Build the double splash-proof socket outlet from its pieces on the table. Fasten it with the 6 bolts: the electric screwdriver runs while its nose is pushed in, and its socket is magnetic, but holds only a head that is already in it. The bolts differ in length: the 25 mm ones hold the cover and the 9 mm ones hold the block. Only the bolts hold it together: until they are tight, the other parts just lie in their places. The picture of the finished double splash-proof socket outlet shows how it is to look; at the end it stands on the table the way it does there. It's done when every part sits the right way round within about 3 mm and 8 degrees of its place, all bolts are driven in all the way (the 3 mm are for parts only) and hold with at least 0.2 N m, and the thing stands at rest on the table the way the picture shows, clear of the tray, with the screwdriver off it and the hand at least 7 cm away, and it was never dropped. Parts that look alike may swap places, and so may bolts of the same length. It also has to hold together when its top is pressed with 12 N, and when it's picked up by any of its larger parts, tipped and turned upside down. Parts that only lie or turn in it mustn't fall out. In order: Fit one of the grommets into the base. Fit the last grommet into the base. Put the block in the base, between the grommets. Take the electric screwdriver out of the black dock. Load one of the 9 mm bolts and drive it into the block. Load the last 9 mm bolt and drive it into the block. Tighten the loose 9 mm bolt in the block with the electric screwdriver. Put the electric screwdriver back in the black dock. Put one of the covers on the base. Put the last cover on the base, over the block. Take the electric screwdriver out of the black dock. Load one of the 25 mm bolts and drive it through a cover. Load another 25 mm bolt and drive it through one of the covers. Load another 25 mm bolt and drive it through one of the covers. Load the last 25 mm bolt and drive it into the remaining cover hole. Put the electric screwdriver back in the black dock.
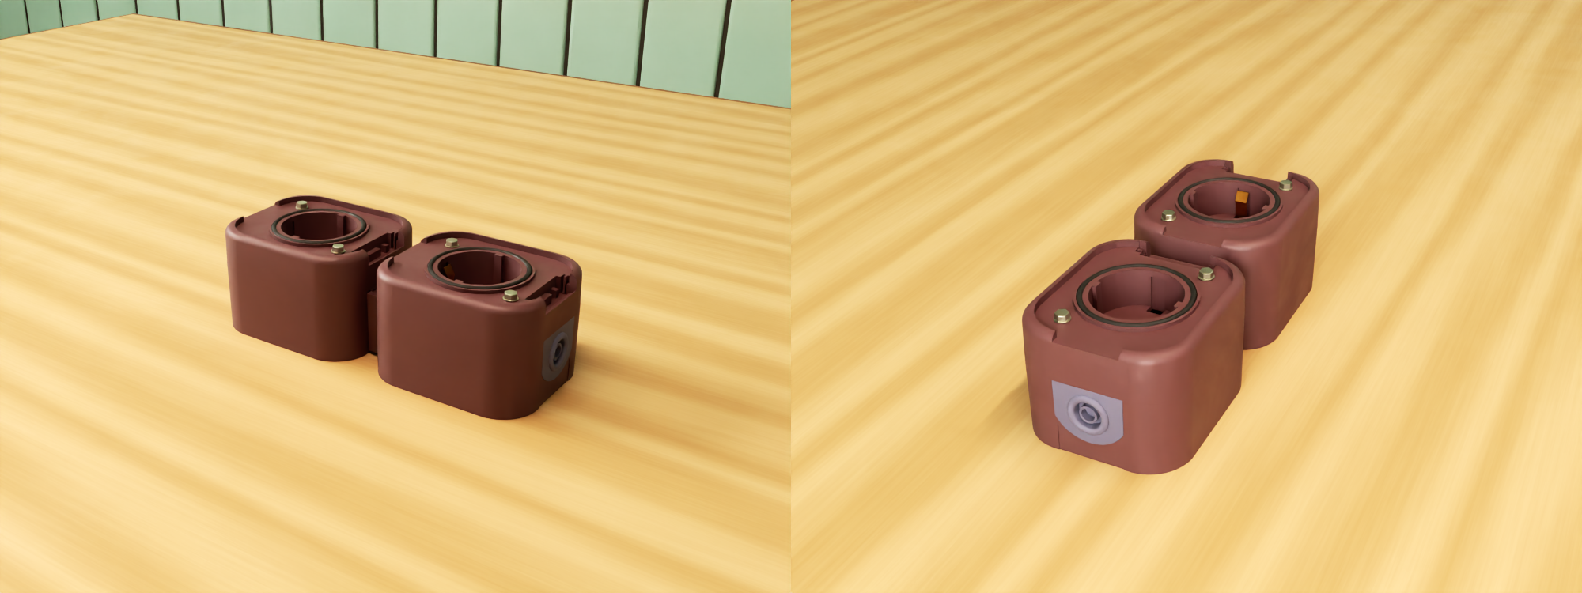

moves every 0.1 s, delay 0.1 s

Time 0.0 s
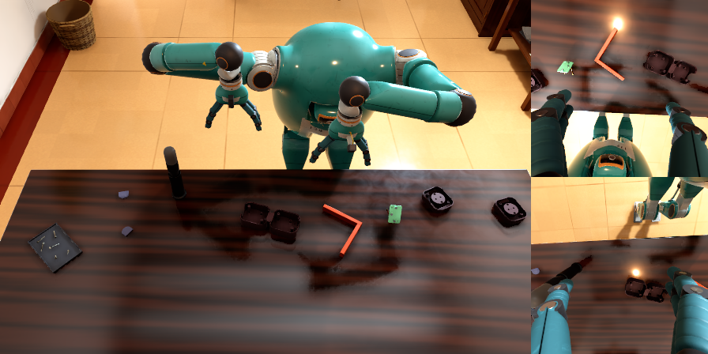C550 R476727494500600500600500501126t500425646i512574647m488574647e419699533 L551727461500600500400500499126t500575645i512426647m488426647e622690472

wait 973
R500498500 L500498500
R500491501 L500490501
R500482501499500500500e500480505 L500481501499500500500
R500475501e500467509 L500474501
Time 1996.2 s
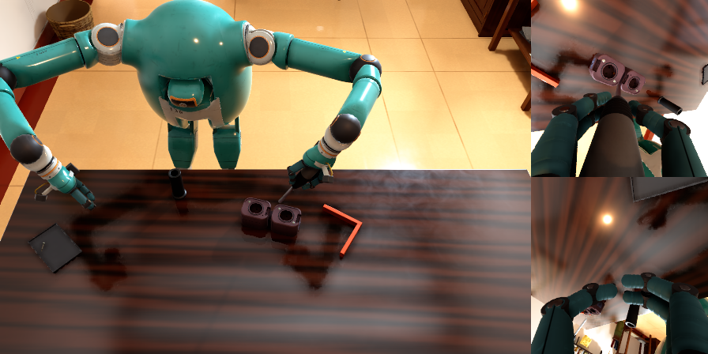C550 R377754439544589492450532580005t500489627i512511629m488511629e311698507 L523743453457590502411458482024t500520645i512481647m488477647e572700522

R468512490515535505500m500501502
R469514490514535505500t500498502m500502502
R468515491513536504500t500500501i500500501m500500501
R468516490512536505500
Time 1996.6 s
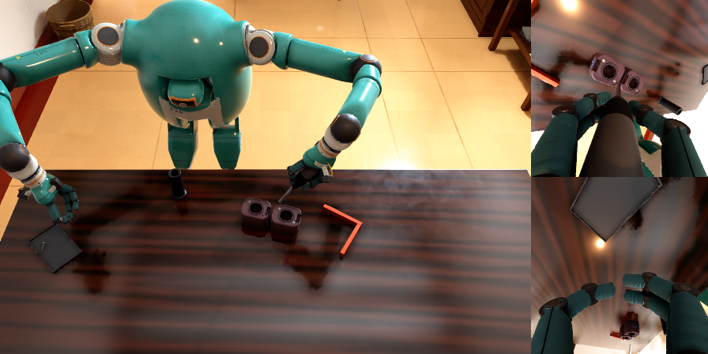C550 R363760434534594492498509600009t500486629i512512630m488513631e312697507 L523743453457590502411458482024t500520645i512481647m488477647e572700522

R468516490511536505500
R471516490510536505500e504499495
R473517492509537505500
R475518493508537505500
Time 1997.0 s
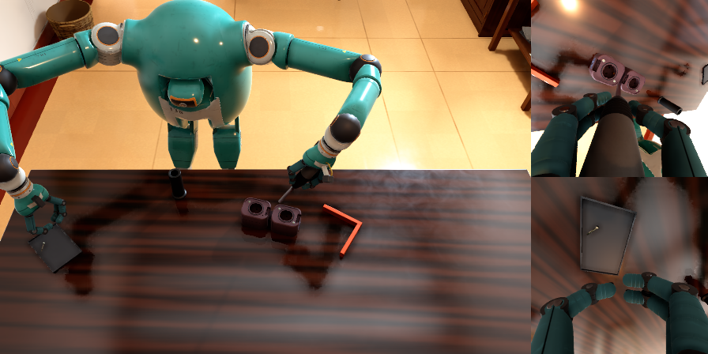C550 R349767430523597492551495586008t500487629i512512631m488512631e313698505 L523743453457590502411458482024t500520645i512481647m488477647e572700522

R477519494507538505500
R479519494506538505500
R482518494504538505500
R485518495503538505500
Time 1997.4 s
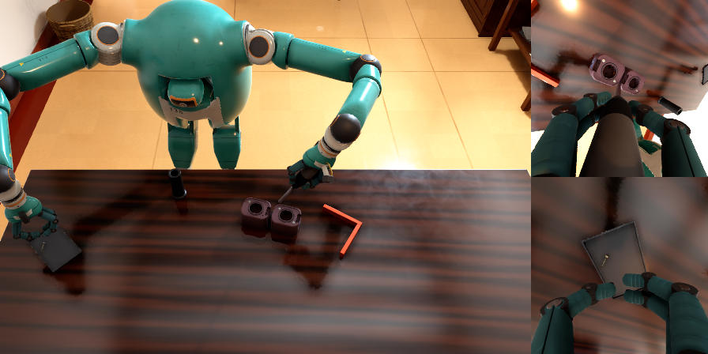C550 R338776428511599493590493544008t500487629i512512631m488512631e315700503 L523743453457590502411458482024t500520645i512481647m488477647e572700522

R489517496503537505500
R493516497502534504500
R496511498500525503500
R497508499500517502500
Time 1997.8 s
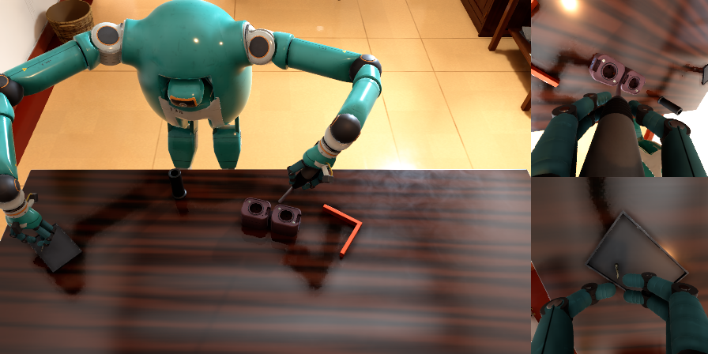C550 R334783426501600493600498493008t500487629i512512631m488512631e317703500 L523743453457590502411458482024t500520645i512481647m488477647e572700522

R499503499500508501500
R500501500
hold
hold
hold
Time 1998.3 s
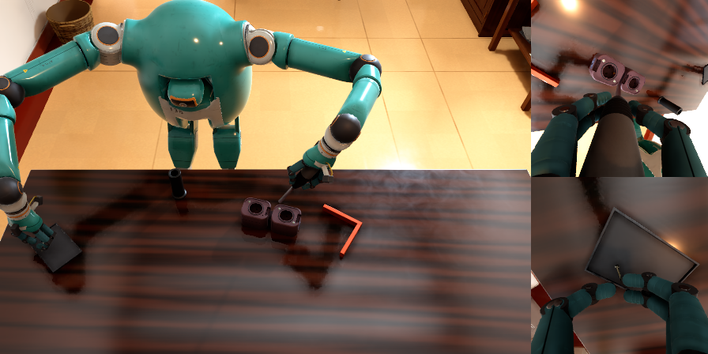C550 R333784426499600493598500482008t500487629i512512631m488512631e318703499 L523743453457590502411458482024t500520645i512481647m488477647e572700522

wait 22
R500501500
R500504501
R500508501500499500500
R500512501500498501500
R500513501
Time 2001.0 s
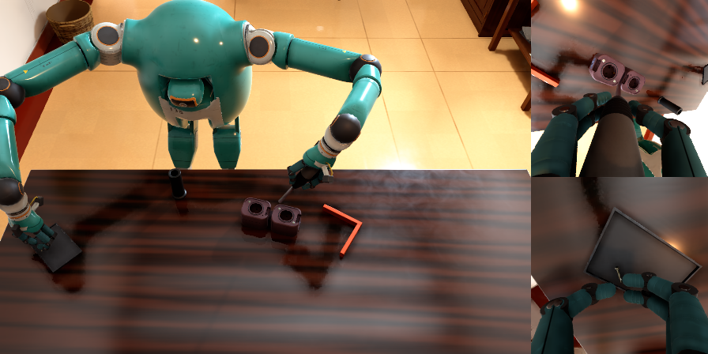C550 R333786426499600493598499483008t500487629i512512631m488512631e318704499 L523743453457590502411458482024t500520645i512481647m488477647e572700522

R500510501500499500500
R499506500
hold
hold
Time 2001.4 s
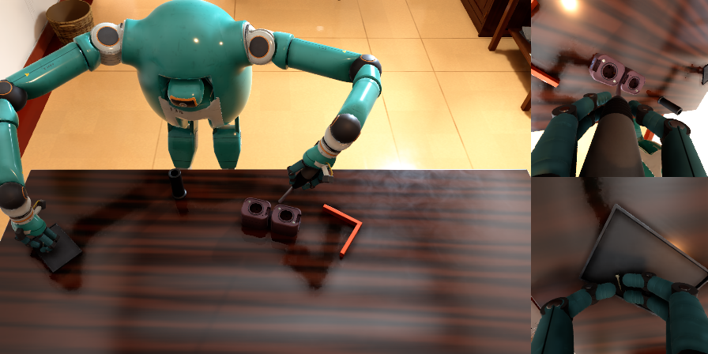C550 R333790426499600493599500484008t500487629i512512631m488512631e318706499 L523743453457590502411458482024t500520645i512481647m488477647e572700522

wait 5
R500501501
R500502501
R500502500
R500502500
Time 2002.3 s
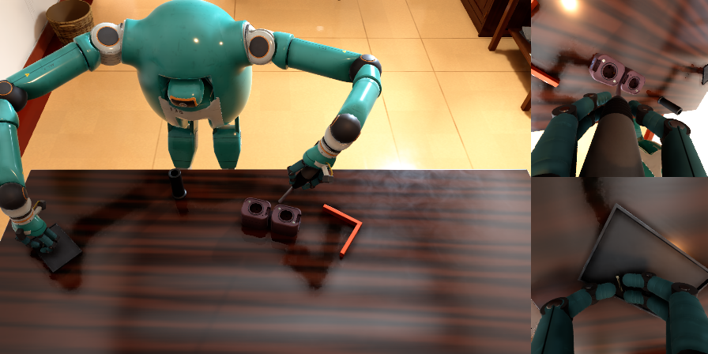C550 R333791426499600493599500484008t500487629i512512631m488512631e318707499 L523743453457590502411458482024t500520645i512481647m488477647e572700522

R500502500
Rt500505500i500495500m500495500
hold
Ri500495500m500494500
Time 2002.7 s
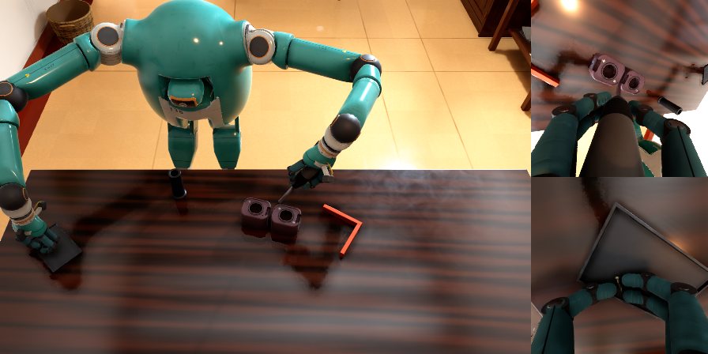C550 R333791426499600493599500484004t500489629i512510631m488510631e319707499 L523743453457590502411458482024t500520645i512481647m488477647e572700522

Rt500504500i500495500m500495499
R500501500t500501500i500499500m500499499
Rt500501499m500498499
Rt500502497i500498498m500497497
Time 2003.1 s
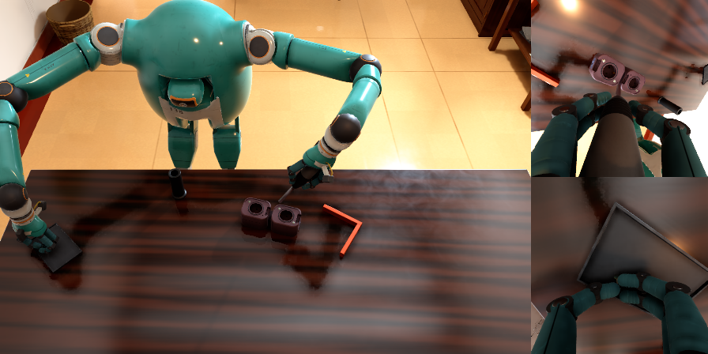C550 R333791426499600493599500484000t500492630i512506631m488507631e319707499 L523743453457590502411458482024t500520645i512481647m488477647e572700522

Rm500497498
Rt500504498i500497499m500496498
Re499507502
Rt500505498i500497499
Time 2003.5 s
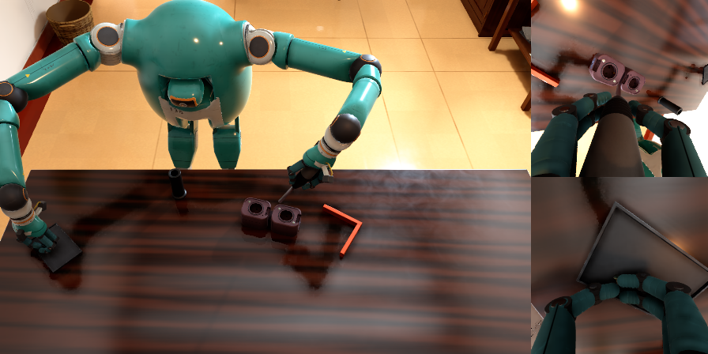C550 R333792426499600493599500484000t500491629i512506630m488507630e319707499 L523743453457590502411458482024t500520645i512481647m488477647e572700522

Rm500496498
hold
hold
hold
hold
hold
hold
hold
hold
hold
hold
Rt500505497
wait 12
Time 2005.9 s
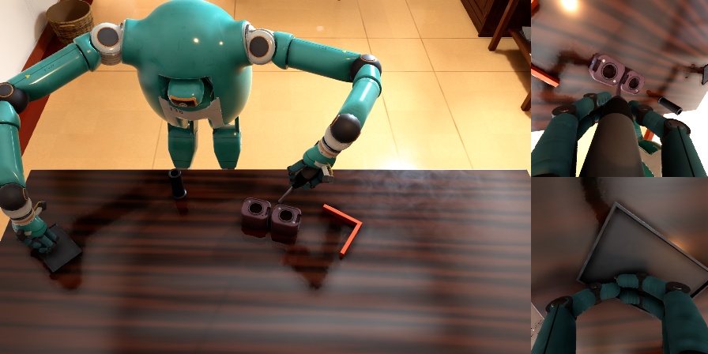C550 R333792426499600493599500484000t500492629i512506630m488507631e318709499 L523743453457590502411458482024t500520645i512481647m488477647e572700522

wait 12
Ri500498499
R499499500 L499496500500501500500
R499497500 L497492499500501501500
R501487500500499500500 L492488498499501503500
R505475501500496499500i500497499 L486485498499502504500
R508473503499486498500t500505496 L480485498499502505500
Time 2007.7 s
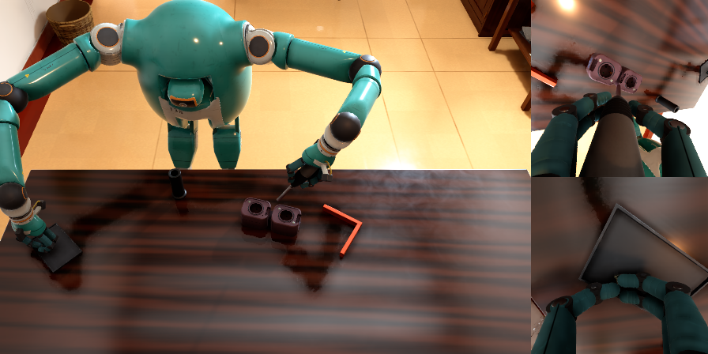C550 R333789426499600493599500485000t500492629i512506630m488507631e318708500 L522740453455589502412456483024t500520645i512481647m488477647e571700521

R510480504499472497500 L476487497499502505500
R511485504499464496500 L473488496500502504500
R512486503498462495500 L472489495500502503500m500517494
R513487504496462495500t500503498i500498499m500497499 L472491495500501503500
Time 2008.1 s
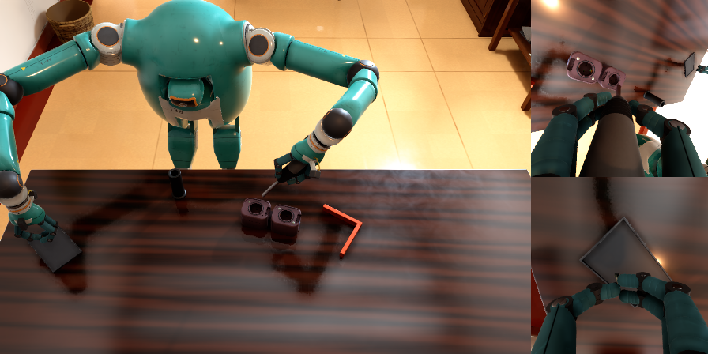C550 R338779428506600492598496521000t500492629i512506631m488507631e315703502 L511734451449586503414450486024t500520645i512481647m488477647e569702516

R516488505495461495500 L473492496499501503500
R518489506494461495500 L473493496499501503500
R519490506493462495500 L472495495499501503500
R520490506492463495500 L472495495499501503500
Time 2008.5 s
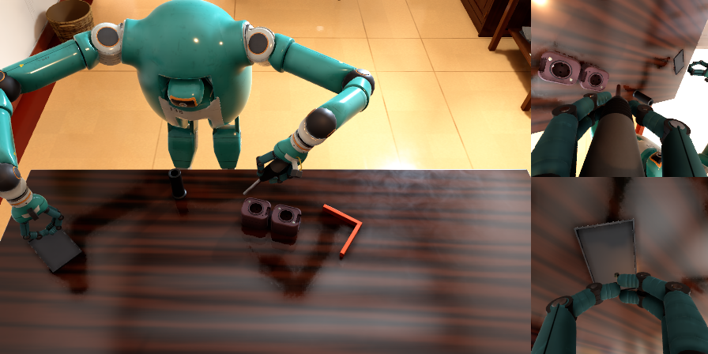C550 R345774430517598492569493572000t500492629i512506631m488507631e313703504 L499731449446584503416446488024t500520645i512481647m488477647e565705510

R521491506491463495500 L473495496500501503500
R522492506490463495500e497498503 L472495497500501503500
R523493507489463495500 L472495496499501502500
R524493508487463495500 L472495496499501502500
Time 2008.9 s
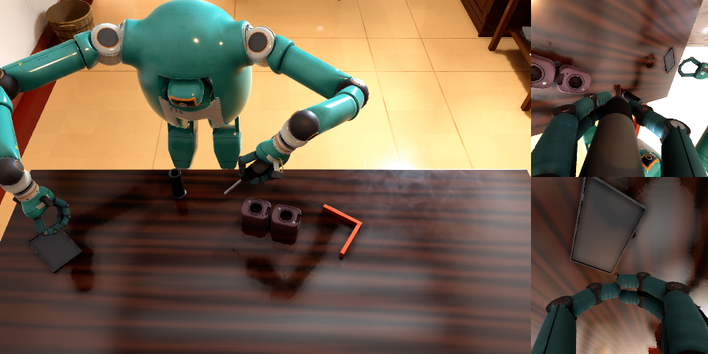C550 R355770432529595492520502598000t500492629i512506631m488507631e312702506 L487729447442581503419442490024t500520645i512481647m488477647e561708503

R524492507486464495500 L472493496499501503500
R524495508486465495500t500503499 L472496497
R525495509485465495500 L472497496499500502500
R526495509483465495500 L471497496499501503500
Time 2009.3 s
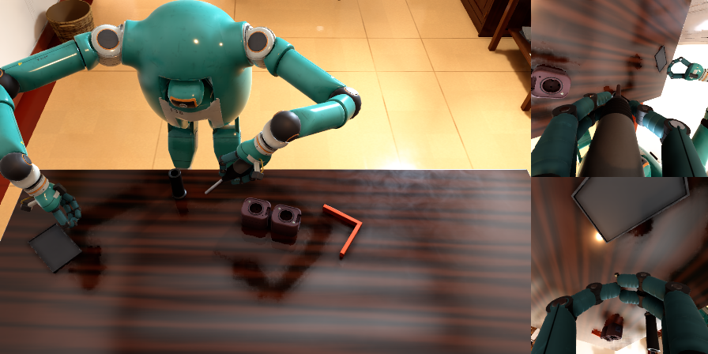C550 R366767435540591492467523592000t500492629i512506631m488507631e311704507 L474727446439580503421440492024t500520645i512481647m488477647e554710496

R526496508482466495500 L471497496499501503500
R526497508481467494500 L471497496500501502500
R525498508481467494500t500502498 L470497496500501502500
R524498508480468495500 L470497496499501503500
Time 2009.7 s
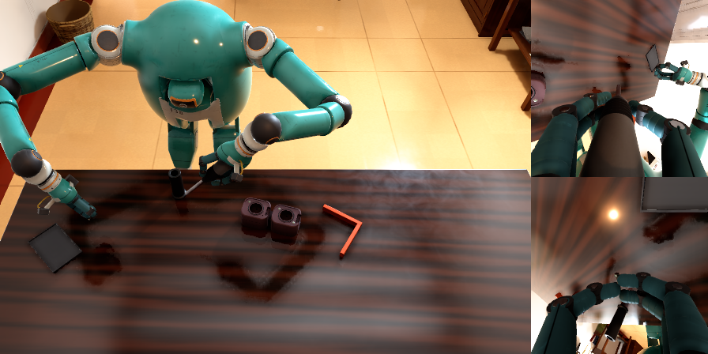C550 R378765439551586492430547554000t500493629i512506631m488507631e311707508 L461726444437577504423437493024t500520645i512481647m488477647e547711489

R525497507478468495500 L471497495499501503500
R524497507477469495500 L473497495499500503500
R524497507477470495500m500497498 L472497496499500503500
R523498507476471495500e503510500 L473498497499501502500
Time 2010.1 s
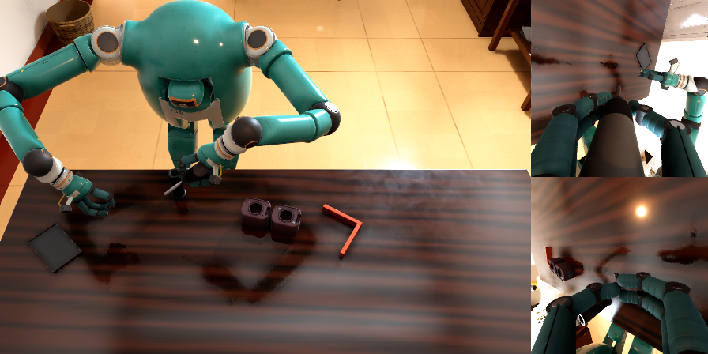C550 R389764442561579492421561499000t500492629i512506631m488506631e311712509 L448725442433574504426433495024t500520645i512481647m488477647e539713484

R521498506476472495500 L473497496499501502500t500482493
R516498505480478496500 L478497497499501502500
R511501504487485497500 L486500498500500502500
R506499502493492498500 L493498499
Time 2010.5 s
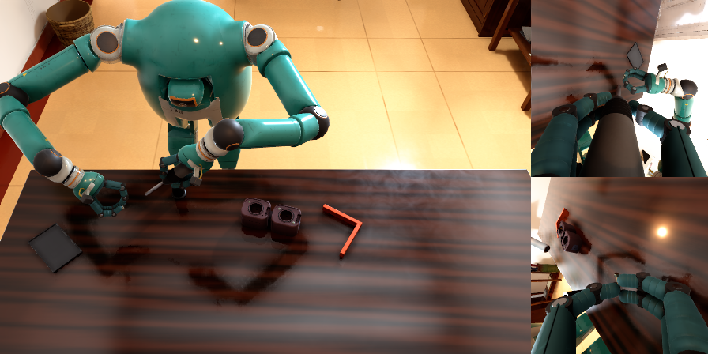C550 R398763445569572492435557449000t500492629i512506631m488506631e312717509 L437725440431572504428431497024t500520645i512481647m488477647e531713480

R502499501497497499500
L500499500
hold
Rt500503499
